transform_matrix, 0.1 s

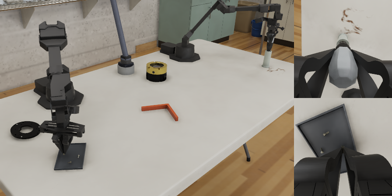R 462 -694 26, 0 0 -100, -82 -57 0, 2. L 520 719 163, -1 -1 -100, 25 -97 1, 33. Camera 1310 -1138 703, -63 63 -45, 70 71 2
right matrix: 0.571 -0.821 0.001 0.462 -0.821 -0.571 0.002 -0.694 -0.001 -0.002 -1.000 0.026; gripper: 0.002
left matrix: 0.969 0.248 -0.006 0.520 0.248 -0.969 -0.009 0.719 -0.008 0.007 -1.000 0.163; gripper: 0.033

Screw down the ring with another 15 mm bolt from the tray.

right matrix: 0.504 -0.863 0.021 0.472 -0.863 -0.504 0.012 -0.684 0.000 -0.025 -1.000 0.042; gripper: 0.000
left matrix: 0.968 0.250 0.000 0.518 0.250 -0.968 0.000 0.718 0.000 0.000 -1.000 0.186; gripper: 0.029
